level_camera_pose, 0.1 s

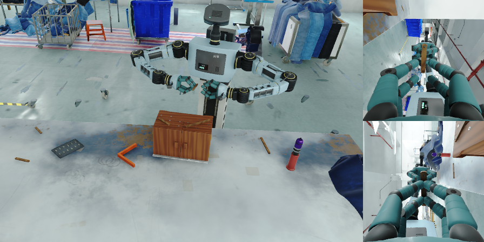R 99 757 1485, 93 4 -37, -6 100 -3, 0, tips 19 -5 130, 19 7 129, -19 6 129, -19 -5 130. L 164 757 1467, -93 3 36, -3 -100 1, 17, tips 18 17 131, 19 -16 131, -19 -17 131, -19 16 131. Base. Camera 1832, 3 56 83, 100 -5 0
R525689621593504463494600497000t500500500i500500500m500500500r500500500 L541689617407503536497400501017t500500500i500500500m500500500r500500500 B500500500

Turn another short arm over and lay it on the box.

R523690618592514464483598495000t500524484i500466473m500465473r500534473 L543689616407509536492400503017t500500499
